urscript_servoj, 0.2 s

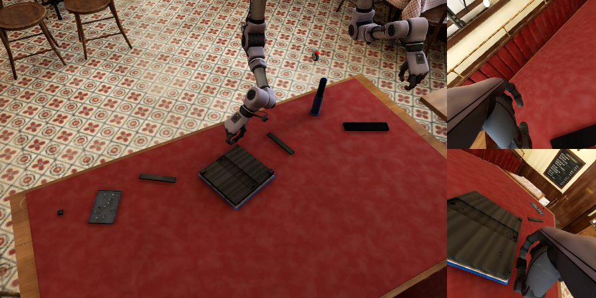R joints 0 5 77 -34 -66 81, 422 -411 55, 1 -4 -100, 36 -93 4, 4, tips 15 33 108, 22 59 109, 5 45 63, -12 43 56, -28 40 51. L joints -1 6 127 5 -89 3, 440 288 273, 0 0 -100, -100 1 0, 17, tips 15 -24 108, 23 -69 109, 5 -44 74, -11 -40 66, -27 -38 59. Torso joints 589. Base. Camera 1391 -647 1205, -63 12 -77, 19 98 0
servoj([-0.0081, 0.0932, 1.3432, -0.5974, -1.1490, 1.4124]) # right
rq_move(244) # right
set_thumb([0.015, 0.033, 0.108]) # right
set_index([0.022, 0.059, 0.109]) # right
set_middle([0.005, 0.045, 0.063]) # right
set_ring([-0.012, 0.043, 0.056]) # right
set_little([-0.028, 0.040, 0.051]) # right
servoj([-0.0129, 0.1075, 2.2177, 0.0875, -1.5607, 0.0590]) # left
rq_move(210) # left
set_thumb([0.015, -0.024, 0.108]) # left
set_index([0.023, -0.069, 0.109]) # left
set_middle([0.005, -0.044, 0.074]) # left
set_ring([-0.011, -0.040, 0.066]) # left
set_little([-0.027, -0.038, 0.059]) # left
set_torso([0.589])
set_base([0.000, 0.000, 0.0000])

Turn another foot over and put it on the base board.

servoj([0.0020, 0.0914, 1.2803, -0.6196, -1.1067, 1.4491]) # right
rq_move(255) # right
set_thumb([0.018, 0.045, 0.102]) # right
set_index([0.021, 0.047, 0.102]) # right
set_little([-0.027, 0.040, 0.051]) # right
servoj([-0.0124, 0.1073, 2.2174, 0.0876, -1.5616, 0.0590]) # left
